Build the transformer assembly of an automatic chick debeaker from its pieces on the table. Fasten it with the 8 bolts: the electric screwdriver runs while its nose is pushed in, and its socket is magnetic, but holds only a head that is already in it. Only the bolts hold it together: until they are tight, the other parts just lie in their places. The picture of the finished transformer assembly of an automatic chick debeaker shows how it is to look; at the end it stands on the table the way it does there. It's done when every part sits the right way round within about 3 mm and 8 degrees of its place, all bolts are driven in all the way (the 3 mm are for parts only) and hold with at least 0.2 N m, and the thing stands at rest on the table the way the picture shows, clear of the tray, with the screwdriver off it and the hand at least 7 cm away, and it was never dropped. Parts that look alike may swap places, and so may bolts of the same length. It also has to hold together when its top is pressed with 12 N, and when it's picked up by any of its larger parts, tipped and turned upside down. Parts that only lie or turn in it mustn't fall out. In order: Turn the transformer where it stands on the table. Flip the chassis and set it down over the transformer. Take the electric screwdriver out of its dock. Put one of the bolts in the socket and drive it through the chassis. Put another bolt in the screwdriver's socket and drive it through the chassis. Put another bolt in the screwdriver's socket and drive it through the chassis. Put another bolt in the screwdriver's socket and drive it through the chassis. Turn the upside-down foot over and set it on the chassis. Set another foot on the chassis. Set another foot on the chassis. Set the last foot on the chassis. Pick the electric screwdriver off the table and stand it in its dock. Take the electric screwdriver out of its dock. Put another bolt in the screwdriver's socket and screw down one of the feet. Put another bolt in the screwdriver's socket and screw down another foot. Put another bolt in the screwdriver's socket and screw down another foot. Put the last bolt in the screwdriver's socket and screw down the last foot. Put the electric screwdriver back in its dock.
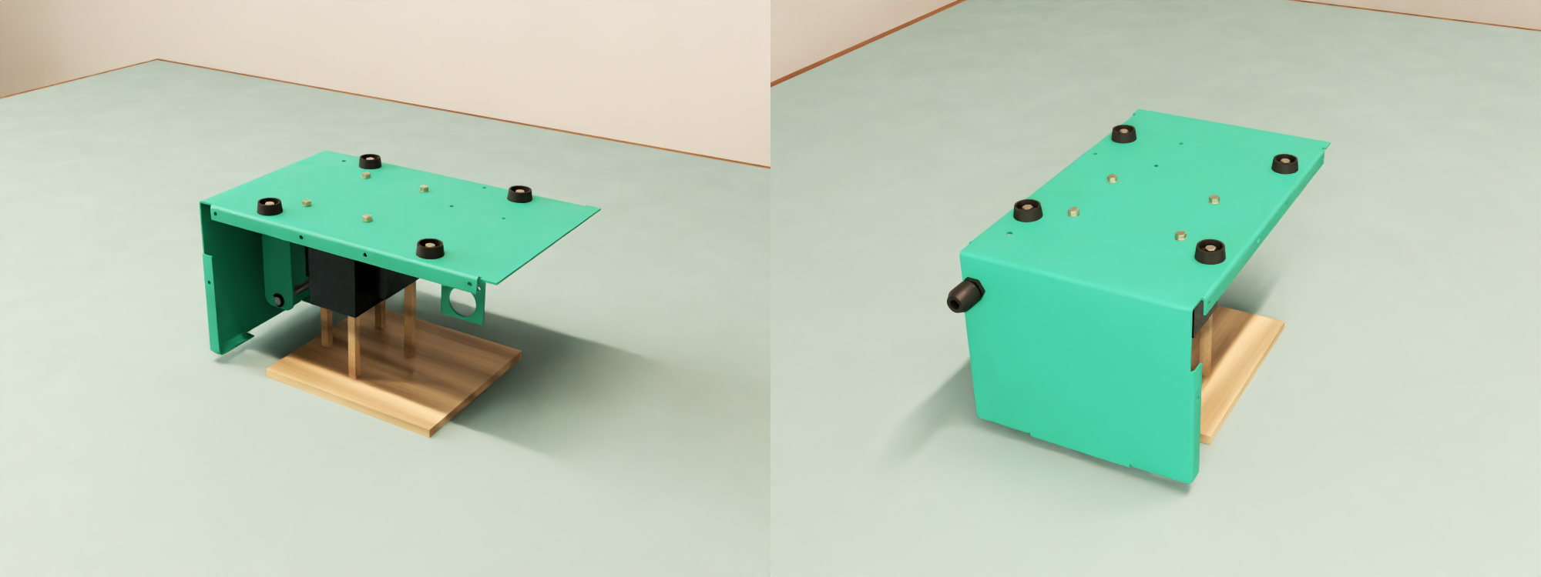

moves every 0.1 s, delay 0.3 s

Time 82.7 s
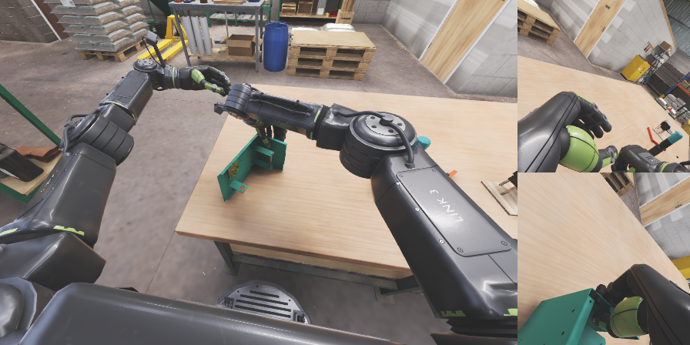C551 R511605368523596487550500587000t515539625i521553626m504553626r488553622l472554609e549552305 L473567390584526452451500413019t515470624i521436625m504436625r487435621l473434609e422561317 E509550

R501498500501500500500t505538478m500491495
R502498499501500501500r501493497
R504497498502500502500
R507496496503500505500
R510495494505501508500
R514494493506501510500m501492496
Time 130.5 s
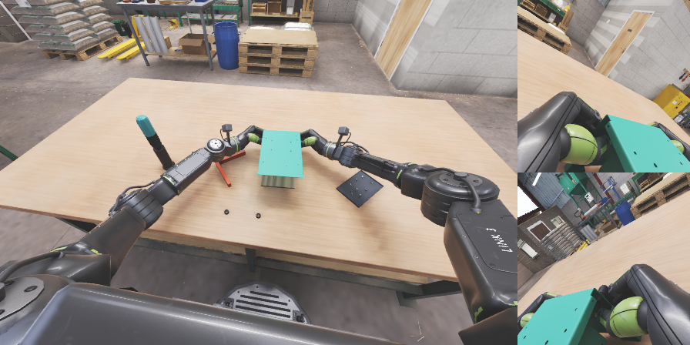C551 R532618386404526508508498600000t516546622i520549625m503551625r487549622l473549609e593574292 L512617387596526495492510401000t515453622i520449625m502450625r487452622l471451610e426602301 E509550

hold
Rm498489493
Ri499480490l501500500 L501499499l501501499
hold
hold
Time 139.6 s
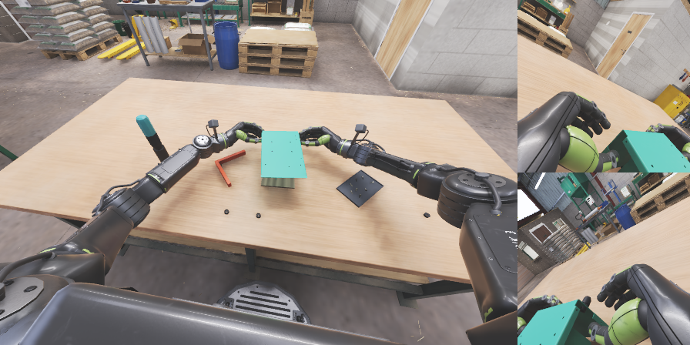C551 R545613385404525509508497600030t515524624i521569625m504569625r487570622l473572609e598572290 L501613389596527496492511401031t515476624i521431625m504431625r487430622l472428609e419599300 E509550

R525471473499504498500 L473464487
R523475466499506498500 L473464482498498502500e463469489
R522477462499507498500 L473465479497497502500
R522478460499507497500 L473465477497497502500
R522479459498507497500 L474466476497497502500
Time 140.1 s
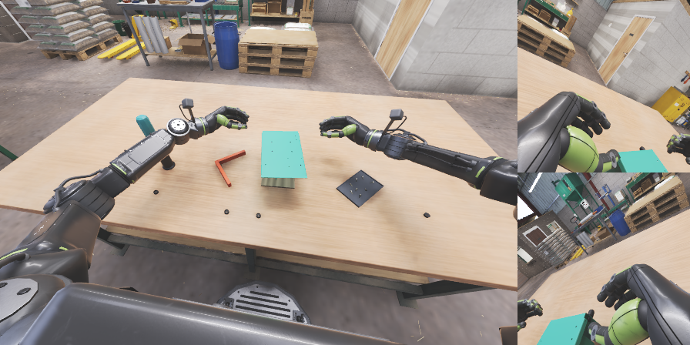C551 R559597376405527514513498599030t515524624i521569625m504569625r487570622l473572609e614558280 L486595386596528497494510401030t515476624i521431625m504431625r487430622l472428609e404589298 E509550

R521479461498507497500 L474465476497497502500
R519481465499506498500 L474466477497498502500
R515485473499504499500 L474466478497498502500
R509491483499503499500 L476469480498497502500
R504495492 L482476485498498501500
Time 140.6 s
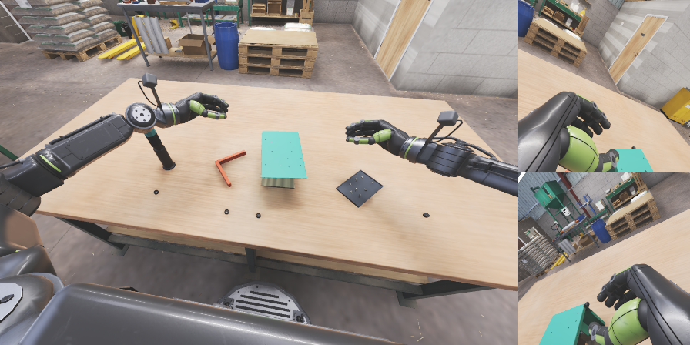C551 R571586356409533527528499596030t515524624i521569625m504569625r487570622l473572609e630549254 L472577374595532501500504400030t515476624i521431625m504431625r487430622l472428609e384570288 E509550

L489484491
L495492496
L499497498500500500500
hold
L500499499
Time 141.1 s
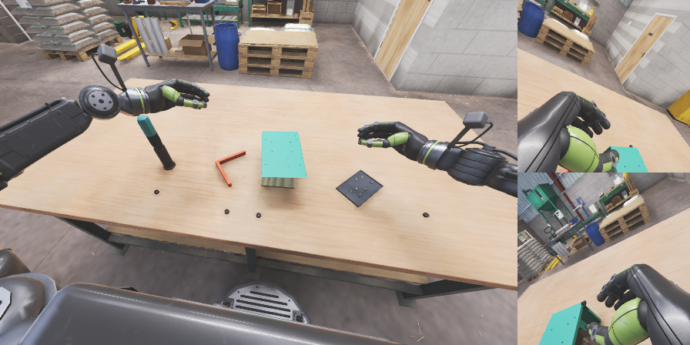C550 R575583350411534530532500595030t515524624i521569625m504569625r487570622l473572609e633545245 L462564366594534504504501400030t515476624i521431625m504431625r487430622l473428609e376560278 E509550

hold
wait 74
R499500501500499500500t500504500i500496500m500496500r500495500l500495500 L501501500t500496500i500504500m500505500r500505500l500505500
R497503505 L504506502
R494507511500497501500i500496500m500496500 L508513506t500496500i500504500
R490512518500495501500t500501500i501500500m500501500 L512520511500501499500i500501500m500501500r500502500e508508513
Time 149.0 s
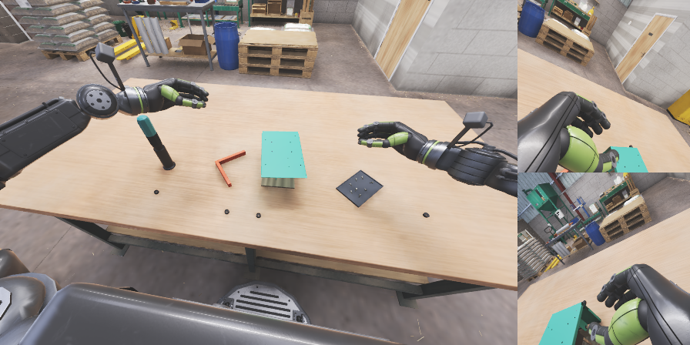C551 R575583350411534530532500595030t515524624i521569625m504569625r487570622l473572609e633545244 L462564366594534504504500400030t515476624i521431625m504431625r487430622l472428609e376560277 E509550

R486516526501494501500t500507499i500496499m500499500 L516528515500501498500t501487497i500506499m500503499l500501500
R483519532501493502500t501520494i500490497m500495498 L520534517501501497500t502476492i500512497m500506498
R482522535500492502500t503530488i499484495m501491497 L523539518500501497500t502475490i500514495m500508497
R481521535500492502500i499487496m501492498 L522539518500501498500t499510503i500496501m500498501
R481521534501493502500t499484505i500508503m500504502 L522539518501501498500
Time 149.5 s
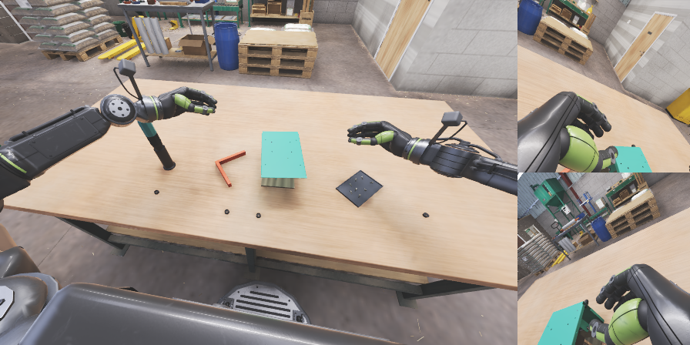C550 R570588358408533523525500597021t516529624i521565625m504566625r487565622l473567609e629548256 L467573371594533503503500400018t515469624i521436625m504436625r487435622l472433609e380564283 E509550

R481522534501493502500t499481507 L523538518501501498500e529533517
R481522531501493502500 L524537517500501498500
R481521526500494502500 L523534515500500498500
R482519519500496501500 L522531511500500498500
R481518511 L521526507
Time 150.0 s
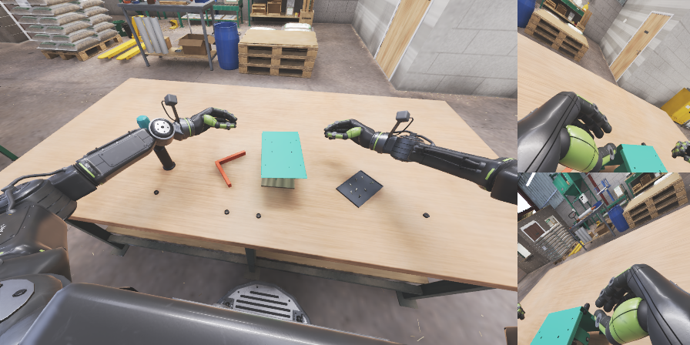C551 R560601377405529509509500600010t516536622i520561625m504562625r487565622l473567609e613558281 L480595381596528500500501400016t515468624i521437625m504437625r487436622l472434609e393581293 E509550

R482516505501500500500 L520521503
R485513502 L518516500
R488510500 L514512500500500500500
R492507499 L509507499
R495503499 L505504499
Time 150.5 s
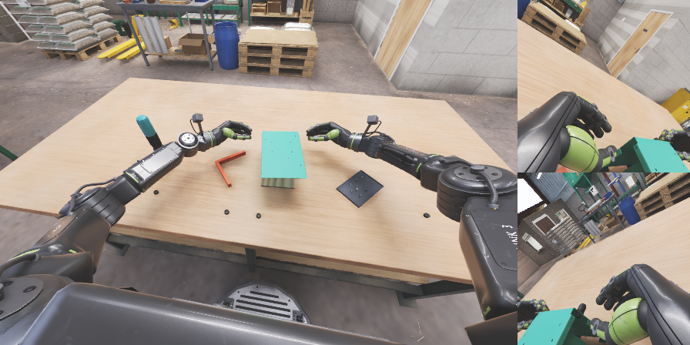C551 R549612386404527501501500600019t515530624i521564626m504564625r487565622l473567609e596570292 L491612387597526499499501400018t515470624i521437625m504436625r487436622l472434609e408595297 E509550

hold
hold
L500498499
hold
hold
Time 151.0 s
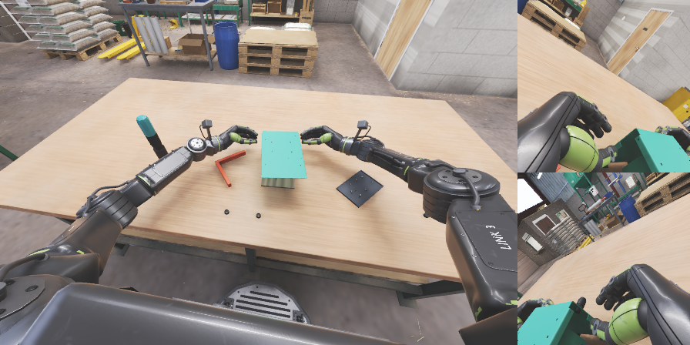C551 R545616386404527502502499600019t515530624i521564626m504564625r487565622l473567609e593572293 L496616387597526499499501400018t515470624i521437625m504436625r487436622l472434609e413598298 E509550

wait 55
R499499498 L501499499
R497500498 L503499499
R494501498500500501500 L506499498
R491502498 L509500498
R488502498 L512501498
R486503498 L515502498e507498507
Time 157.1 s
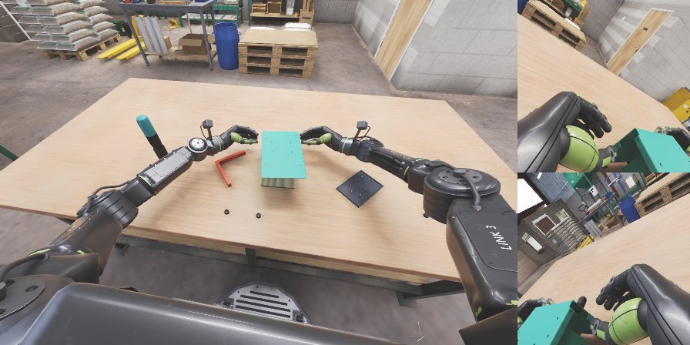C551 R545616386404527502502499600019t515530624i521564626m504564625r487565622l473567609e593572293 L497616387597526499499501400018t515470624i521437625m504436625r487436622l472434609e413598298 E509550

R485503498 L515502498499501500500
R486503499 L514502499
R486501500e491500504 L514502499
R488502500 L513502499
R490501501 L510501500
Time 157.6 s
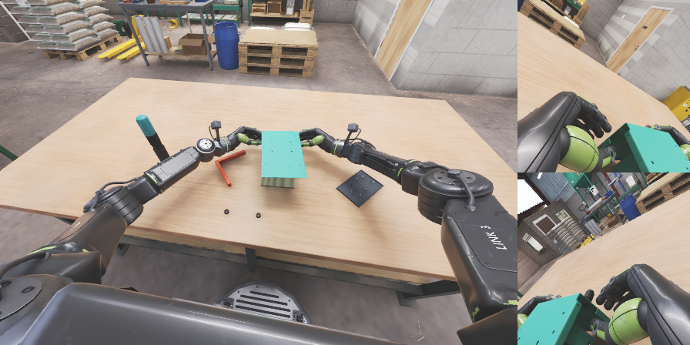C551 R538618386404526502502500600019t515530624i521564626m504564625r487565622l473567609e591574294 L504617387597526498498500400018t515470624i521437625m504436625r487436622l472434609e416597300 E509550

R492501500 L508501500
R493499500 L506500500
R496499500 L504499500
R498499500 L503499499
hold
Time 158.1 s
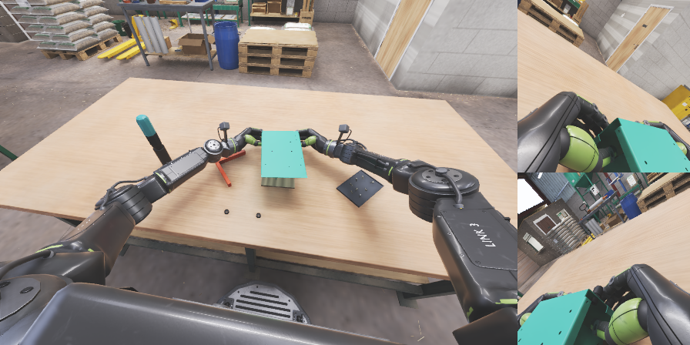C551 R532619387404526502502500600019t515530624i521564626m504564625r487565622l473567609e588574295 L510619387597526498498500400018t515470624i521437625m504436625r487436622l472434609e420598302 E509550

L500499499
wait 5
Rt500502500i500498500m500499500r500498500l500499500 Lt500498500m500501500r500502500l500502500
Rt500506500i500494500m500495500r500495500l500495500 Lt500494500i500504500m500505500r500505500l500505500
Rr500495500l500495500 Lr500505500l500505500
Rt500505500i500494500m500495500r500494500l500495500 Lt500495500i500504500m500505500r500506500l500506500
Rt500505500i500494500m500495500r500494500l500495500 Lt500496500i500504500m500505500r500506500l500506500
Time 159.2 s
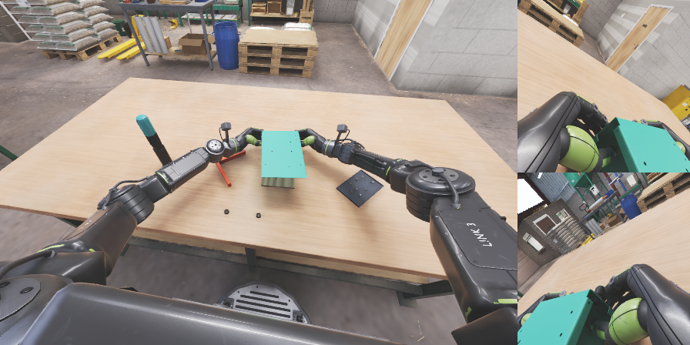C551 R531619387404526502502500600019t515530624i521564626m504564625r487564622l473567609e587575296 L510619388597526498498500400018t515470624i521437625m504436625r487436622l472434609e421598302 E509550

Rt500504500i500494500m500495500r500494500l500495500 Lt500496500i500504500m500505500r500506500l500506500
Rt500501500i500494500m500495500r500494500l500495500 Lt500499500i500504500m500505500r500506500l501506500
Rt500499499m500495500l500495500 Lt500501500i500504500m500505500
Rt500506498i500497498m500500499r500494500l500493500 Li500504500
Rt502520493i499491496m500497498 Li500505500
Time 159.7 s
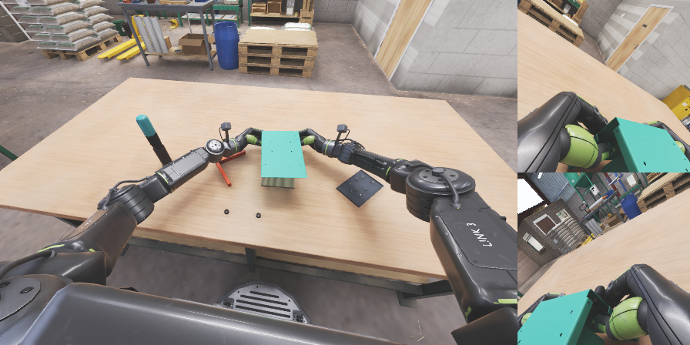C551 R531619387404526502502500600003t515537625i521554626m504556625r487555622l473558609e587575296 L510619387597526498498500400004t515463625i521443625m504444625r487445622l472443609e421598302 E509550

Rt504533485i499484492m500494496 Lt501483494i500506497m500503498r500503500l500502500
Rt505538479i499480490m501492496r502494497 Lt504468486i499514493m501508496r501500500l499500500
Rr501497497l501498499 Lt505461478i499518490m501510494r500501499
Ri500481490m501493496r502493496l501497499 Lt505466481m501510494r502508496l500503500
Rt504530482l500498499 Lt504469482m500511494l501503499
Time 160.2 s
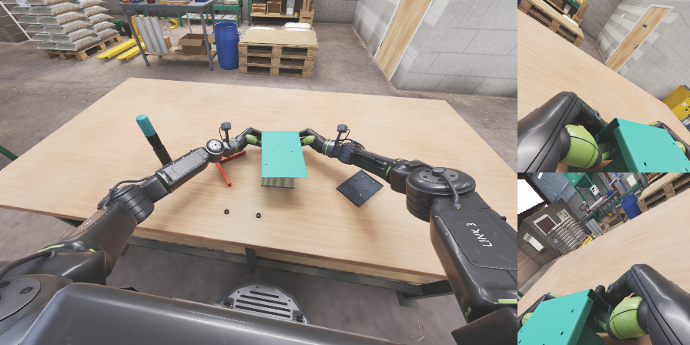C551 R531619387403526502502499600000t516544623i520549624m504551624r487550623l472551610e587575296 L510619388597526498498500400000t515462624i521449625m504449625r487449622l473448609e421598302 E509550

Ri499480489r501494497 Lr501507497l502504499
Lm498511493l502503499
Rl501499500 L500498499500500500500t505468481
R499498498499500500500
Lm498511493
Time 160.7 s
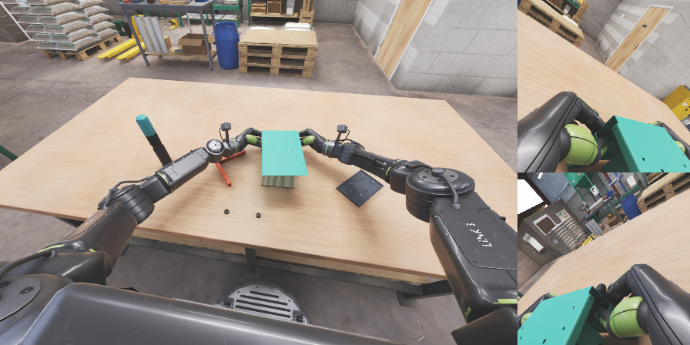C551 R531619387404526502502499600000t516546622i521549625m505551623r487549622l472549609e587575295 L510619387597526498498500400000t515455623i519451623m506450625r487451622l472450609e421598302 E509550

Lr502506497
R499498498500500500500 Li500515492m498512493
Lt506468481l502502499
Lr501505497l503503499
Rr501495498 Lm501509495
Ll502502499
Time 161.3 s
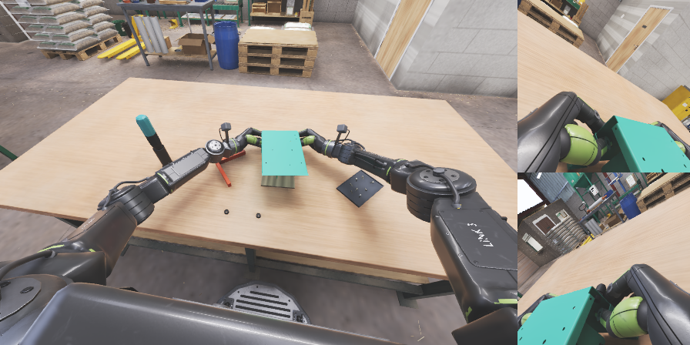C551 R531619387403526502502500600000t516546622i521549625m505551623r487549622l473549609e587575295 L510619387597526498498500400000t515456623i520451623m507450625r488451621l472450609e421598302 E509550

Lr501504498
Ri498480489
Rr501494497
hold
Rl501499499
Lm502510494r500504498
hold
Li499514492
hold
Ll501502499
Li500515492
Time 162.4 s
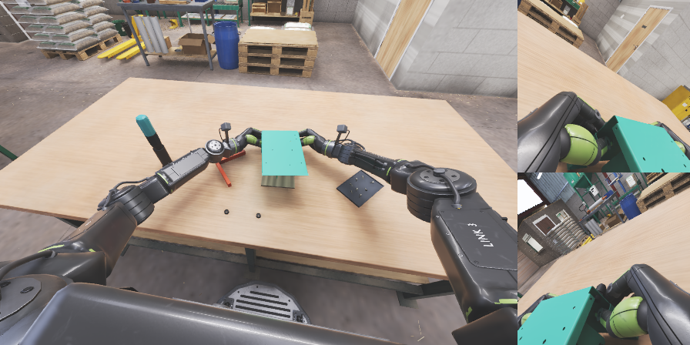C551 R531619387403526502502500600000t516546622i521549625m505551623r487549622l473549609e587575295 L510619387597526498498501400000t515456623i520451623m502450624r487451621l473450609e421598301 E509550

Ri498479489
Rl501500500 Lm503511494
hold
Rm500493496 Lt505468482
R500498498 Li499514493
Rl500499500
hold
Ri498479488
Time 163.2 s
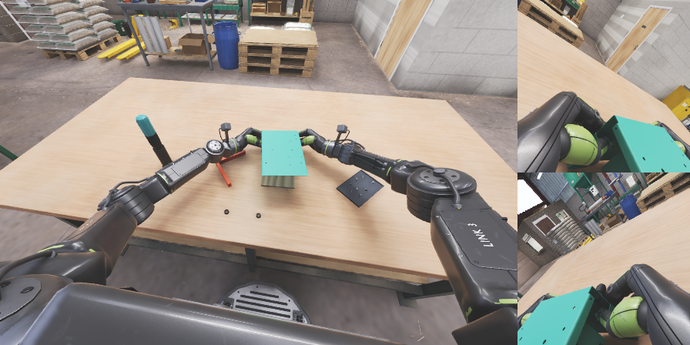C551 R531619387403526502502499600000t516546622i521549625m505551623r487549622l474550609e587575295 L510619387597526498498501400000t515456623i520451623m504451624r487451621l472450609e421598301 E509550

hold
Lm501511493
Rt505531482
hold
Lt505468481
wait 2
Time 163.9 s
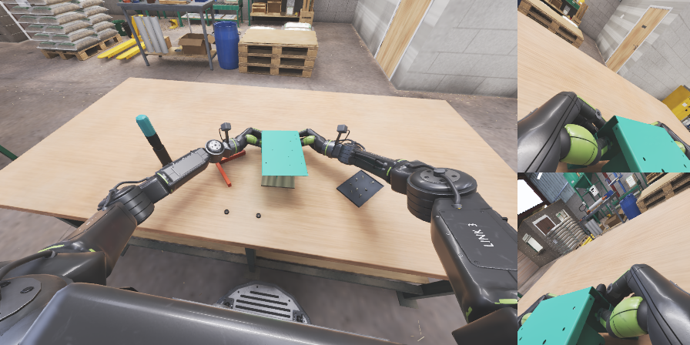C551 R531619387403526502502500600000t516546622i521549625m505550623r487549622l473550609e587575295 L510619387597526498498501400000t515456623i522451623m502450624r487451621l473450609e421598301 E509550

hold
Lm503512493
Rl500499499
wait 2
Lm500511493
Ri498479488
Rl499500500 Ll502503499
Lm502512493r501504499
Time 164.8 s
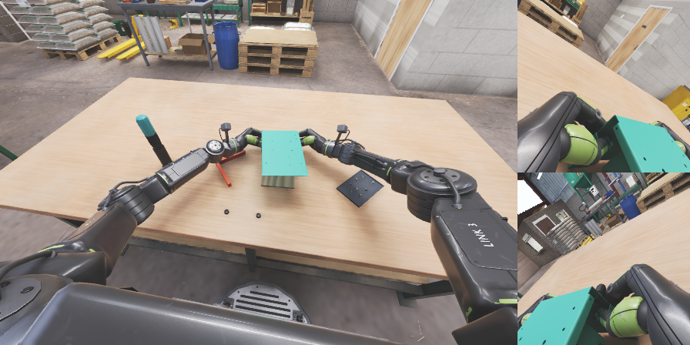C551 R531619387403526502502499600000t516546622i521549625m505550623r487549622l473549609e587575295 L510619387597526498498501400000t516456623i522451624m505451624r487451621l473450609e421598301 E509550

hold
Rl501499500
Lr501505498
R499497498
L501497499
R500495498 L501495499
R500494498 L501495499
R500495497500501500500 L501495499500501500500
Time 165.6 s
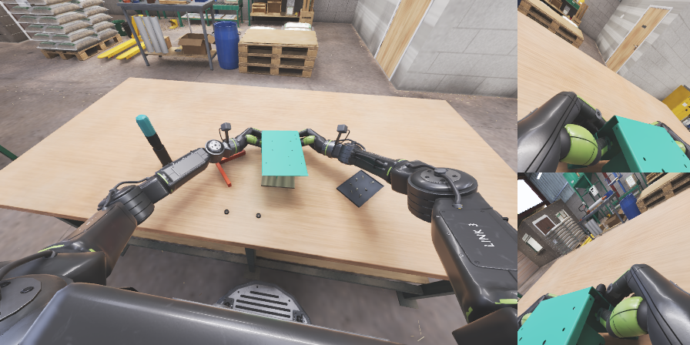C551 R531619387404526503503500600000t516546622i521549625m505550623r487549622l473550609e587575295 L510619387597526498498501400000t516456623i522451623m504451624r487451622l473450609e421598301 E509550

R501496496500503500500i498478488 L502497499499503500500
R502497495499504500500 L503498500499504500500
R502498495499504500500 L503498500499504500500
R502499495500504500500 L503499500499504500500
R502499496500503500500 L503499500500504500500
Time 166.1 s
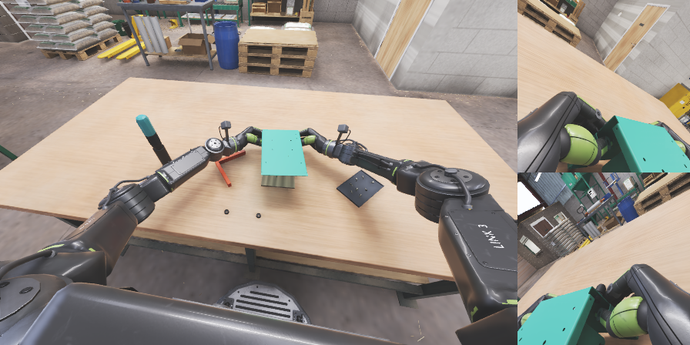C551 R532618386404526506506499600000t516546622i521549625m505550623r487549622l473549609e590574294 L511618387596526495495501400000t516456623i522451623m504451624r487451622l473450609e422598302 E509550

R501499497500502500500
R500499498501501500500 L500499500500500500500
Rt504531481 L500499499501500500500
R499499499i498478487 L500499499
R499498499500500500500 Lt505469482
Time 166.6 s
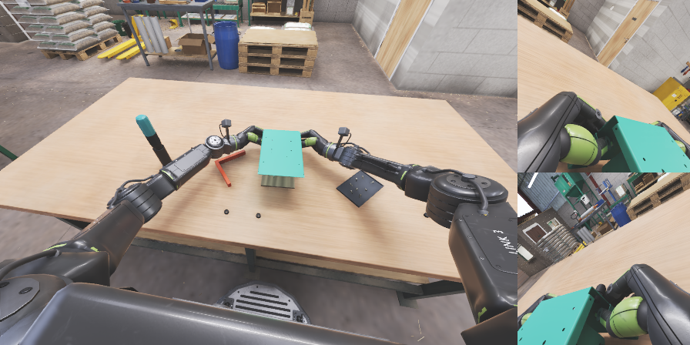C551 R533618385404526512512499599000t516546622i521549625m505550623r487549622l473549609e595574291 L512618388596526490489501401000t516456623i522451623m504451624r487451622l473450609e426598303 E509550

hold
R500498498 Lr501506497
Ll501503498
hold
hold
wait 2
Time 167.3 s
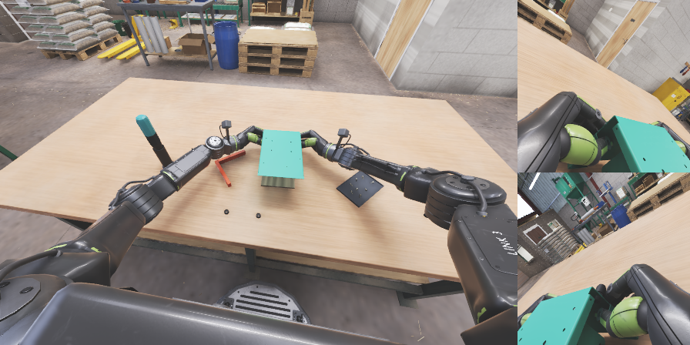C551 R533619385404526512512497599000t516546622i521549624m505550623r487549622l473550609e595575291 L512618388596526490489503401000t516456623i522452623m504451624r487451622l473451609e426599303 E509550

hold
R499497499
R499496499 L499496499
R499495498 L499496499498500500500
R499496498499500500500 L500496499m502512492
R500498498498500500500 L500498499498500500500
R500499498498499500500 L500499498497500501500
L500500498m503513492l502502499
